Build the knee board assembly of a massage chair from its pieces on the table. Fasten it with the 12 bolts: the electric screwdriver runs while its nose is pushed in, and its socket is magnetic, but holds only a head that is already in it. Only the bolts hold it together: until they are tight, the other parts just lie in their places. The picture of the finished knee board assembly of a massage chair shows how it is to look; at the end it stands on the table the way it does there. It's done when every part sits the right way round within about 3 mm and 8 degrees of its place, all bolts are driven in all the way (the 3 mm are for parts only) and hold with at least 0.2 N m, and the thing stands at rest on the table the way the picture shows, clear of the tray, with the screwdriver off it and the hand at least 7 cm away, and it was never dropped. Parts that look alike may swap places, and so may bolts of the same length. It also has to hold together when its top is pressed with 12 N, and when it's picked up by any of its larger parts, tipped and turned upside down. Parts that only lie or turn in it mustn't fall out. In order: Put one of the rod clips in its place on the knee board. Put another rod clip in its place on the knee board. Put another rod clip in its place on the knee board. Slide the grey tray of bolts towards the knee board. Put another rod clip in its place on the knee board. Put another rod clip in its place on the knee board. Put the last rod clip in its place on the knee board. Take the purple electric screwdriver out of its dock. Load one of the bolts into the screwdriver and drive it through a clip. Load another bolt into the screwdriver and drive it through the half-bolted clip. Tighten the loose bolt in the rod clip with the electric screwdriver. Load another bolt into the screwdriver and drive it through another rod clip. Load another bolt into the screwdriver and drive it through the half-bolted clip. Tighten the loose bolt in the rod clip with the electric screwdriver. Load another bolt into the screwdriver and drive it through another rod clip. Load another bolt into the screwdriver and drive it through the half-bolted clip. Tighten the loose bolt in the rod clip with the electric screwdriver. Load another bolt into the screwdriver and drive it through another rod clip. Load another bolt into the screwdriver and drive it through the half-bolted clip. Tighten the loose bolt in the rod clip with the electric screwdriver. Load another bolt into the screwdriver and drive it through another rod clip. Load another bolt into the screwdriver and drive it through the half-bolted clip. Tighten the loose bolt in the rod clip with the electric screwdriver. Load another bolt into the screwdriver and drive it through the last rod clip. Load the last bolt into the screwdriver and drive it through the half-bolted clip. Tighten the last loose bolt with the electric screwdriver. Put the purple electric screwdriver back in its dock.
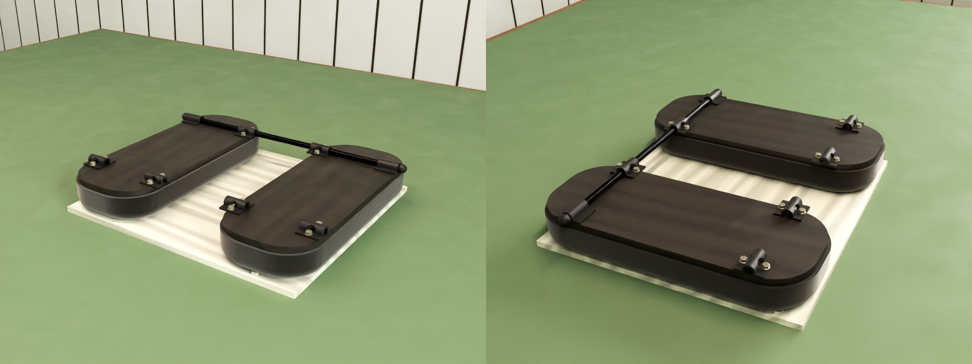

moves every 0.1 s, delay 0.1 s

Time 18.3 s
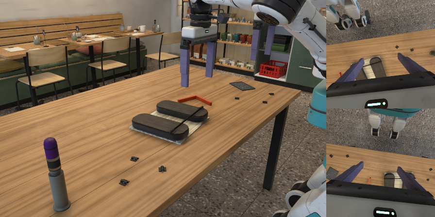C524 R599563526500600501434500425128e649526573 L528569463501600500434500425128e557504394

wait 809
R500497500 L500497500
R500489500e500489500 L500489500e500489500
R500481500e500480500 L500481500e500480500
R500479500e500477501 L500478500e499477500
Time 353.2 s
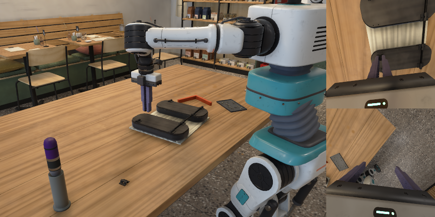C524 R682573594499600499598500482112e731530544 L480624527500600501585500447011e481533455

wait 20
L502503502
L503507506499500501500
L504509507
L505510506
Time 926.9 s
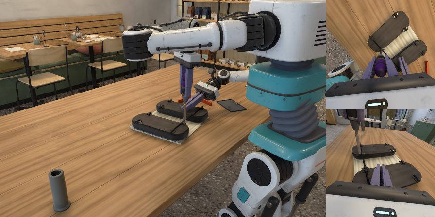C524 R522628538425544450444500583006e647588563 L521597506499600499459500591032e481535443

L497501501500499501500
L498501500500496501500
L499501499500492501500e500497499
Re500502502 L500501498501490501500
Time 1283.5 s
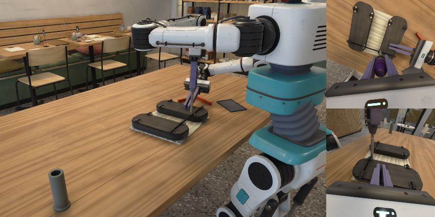C524 R527628546460545420410499544007e615574564 L531596530498600500509500600032e484534473

L499502500
hold
hold
hold
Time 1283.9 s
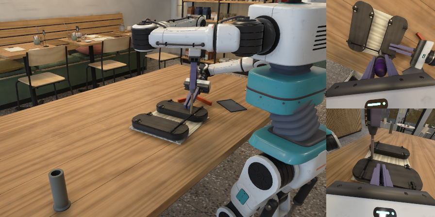C524 R527628546460545420410499544007e615574564 L531597530498600500509500600032e484535472

hold
hold
hold
hold
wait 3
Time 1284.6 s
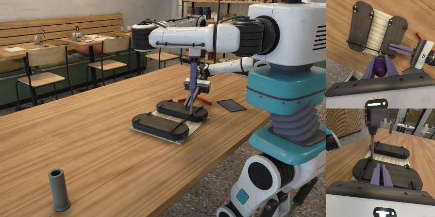C524 R527628546460545420410499544007e615574564 L531597530498600500509500600032e484535472

hold
hold
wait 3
L499501500
L499502500
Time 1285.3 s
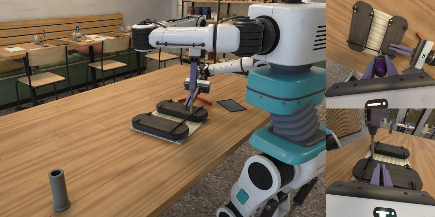C524 R527628546460545420410499544007e615574564 L531597530498600500509500600032e484535472

L499502500
L499502499
L498502498
L498502499
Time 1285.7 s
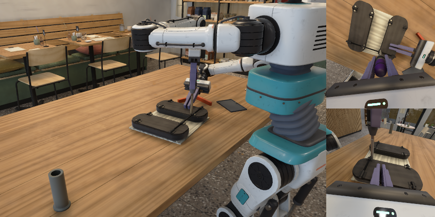C524 R527628546460545420410499544007e615574564 L531598530499600500509500600032e484535471

L499501501
L499501503
L499501504
L500501503
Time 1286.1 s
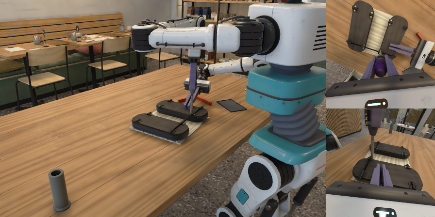C524 R527628546460545420410499544007e615574564 L531598530499600499509501600032e484535473

L501501501
L502501500
L502502500
L501502500
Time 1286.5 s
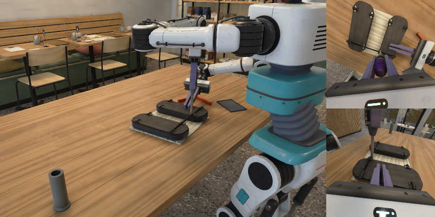C524 R527628546460545420410499544007e615574564 L531598530498600499509501600032e485535473

L499502499
L498502498
L497502498
L498502500
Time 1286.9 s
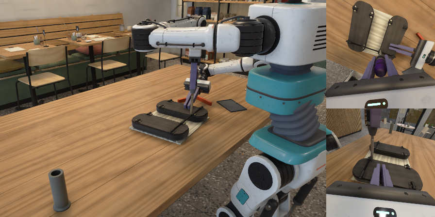C524 R527628546460545420410499544007e615574564 L531598530498600500509500600032e484535472

L500501501
hold
hold
hold
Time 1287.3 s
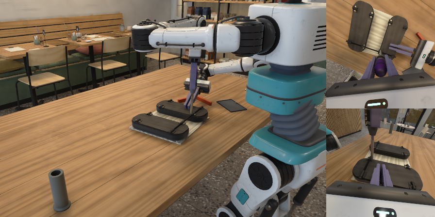C524 R527628546460545420410499544007e615574564 L531598530498600500509500600032e484535472

hold
hold
hold
hold
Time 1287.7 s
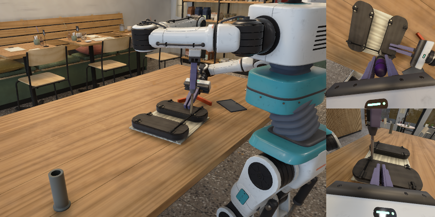C524 R527628546460545420410499544007e615574564 L531598530498600500509500600032e484535472

hold
hold
hold
hold
hold
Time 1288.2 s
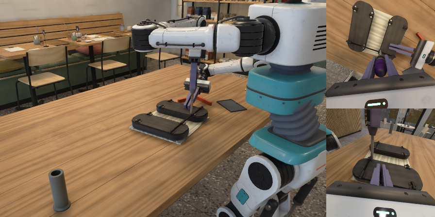C524 R527628546460545420410499544007e615574564 L531598530498600500509500600032e484535472

hold
hold
hold
hold
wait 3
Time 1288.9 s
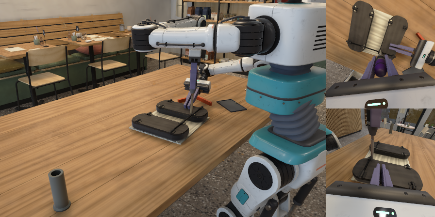C524 R527628546460545420410499544007e615574564 L531598530498600500509500600032e484535472

hold
hold
hold
hold
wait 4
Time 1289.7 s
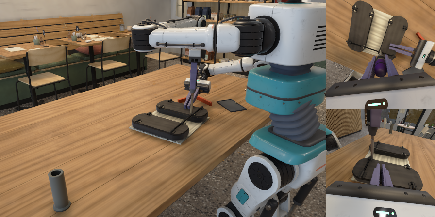C524 R527628546460545420410499544007e615574564 L531598530498600500509500600032e484535472

L499502501
L499503501
L500504501
L500505500
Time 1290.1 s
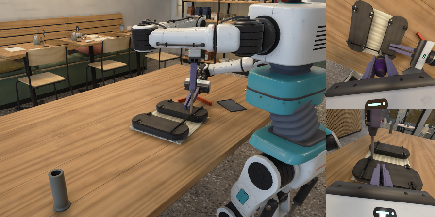C524 R527628546460545420410499544007e615574564 L531598530498600500509500600032e484535473

L500505500
hold
hold
hold
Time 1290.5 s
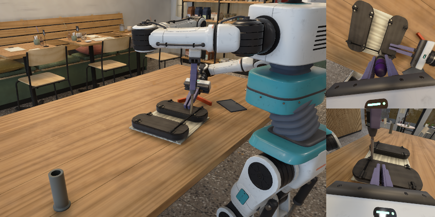C524 R527628546460545420410499544007e615574564 L531598530498600500509500600032e484535472

L500504500
hold
L500505500
hold
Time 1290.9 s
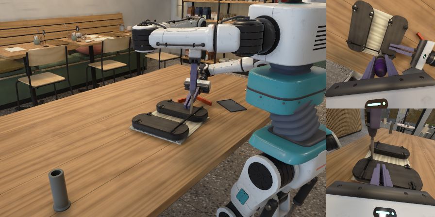C524 R527628546460545420410499544007e615574564 L531599530498600500509500600032e484535472

L499504501
hold
hold
L500504501
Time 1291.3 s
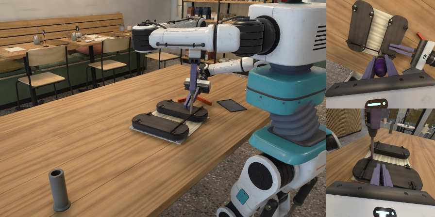C524 R527628546460545420410499544007e615574564 L531599530498600500509500600032e484536472

hold
hold
L499504501
hold
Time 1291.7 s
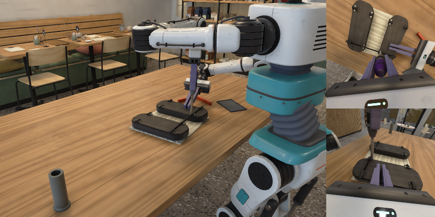C524 R527628546460545420410499544007e615574564 L531599530498600500509501600032e484536473

L499505501
hold
hold
hold
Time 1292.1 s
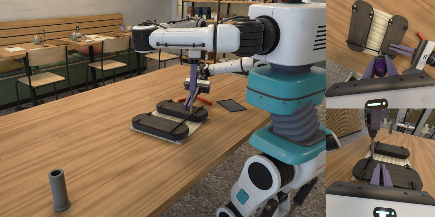C524 R527628546460545420410499544007e615574564 L531599530498600499509501600032e484536473

hold
L499504500
hold
hold
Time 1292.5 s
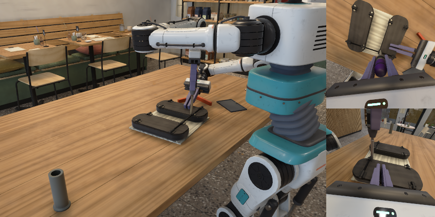C524 R527628546460545420410499544007e615574564 L531599530498600500509500600032e484536472

hold
hold
L499505501
hold
